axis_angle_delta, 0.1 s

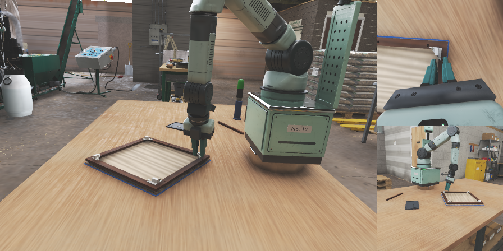R 291 44 49, -9 -23 -97, -93 37 0, 16. Camera 373 879 396, -4 -96 -29, -100 3 5

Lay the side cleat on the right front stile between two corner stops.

position: 0.1 0.2 0.8; gripper: 1.3
